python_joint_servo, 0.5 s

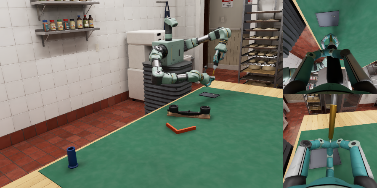R joints 55 51 -69 109 -71 38 -126, 482 -57 136, 16 93 -34, 83 -31 -47, 0, tips 0 -6 133, 5 5 133, -7 5 132. L joints 111 23 -98 88 -83 89 59, 495 6 280, -10 -36 -93, 91 35 -23, 30, tips 0 -9 137, -6 -17 142, -41 3 143. Torso joints 298. Base. Camera 1355 -1929 671, -63 72 -30, 76 65 -5
right.servo_j([0.969, 0.891, -1.206, 1.899, -1.234, 0.661, -2.197])
right.gripper.move(0.000)
right.move_thumb(0.000, -0.006, 0.133)
right.move_index(0.005, 0.005, 0.133)
right.move_middle(-0.007, 0.005, 0.132)
left.servo_j([1.942, 0.394, -1.706, 1.536, -1.440, 1.560, 1.035])
left.gripper.move(0.030)
left.move_thumb(0.000, -0.009, 0.137)
left.move_index(-0.006, -0.017, 0.142)
left.move_middle(-0.041, 0.003, 0.143)
torso.move(0.298)
base.move(0.000, 0.000, 0.000)

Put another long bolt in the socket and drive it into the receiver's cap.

right.servo_j([0.970, 0.891, -1.207, 1.899, -1.235, 0.661, -2.195])
right.move_thumb(0.000, -0.004, 0.130)
right.move_index(0.001, 0.002, 0.129)
right.move_middle(-0.003, 0.002, 0.129)
left.servo_j([1.963, 0.394, -1.714, 1.580, -1.447, 1.533, 1.401])
left.gripper.move(0.015)
left.move_thumb(0.000, -0.017, 0.130)
left.move_index(-0.027, 0.015, 0.114)
left.move_middle(0.003, 0.001, 0.128)
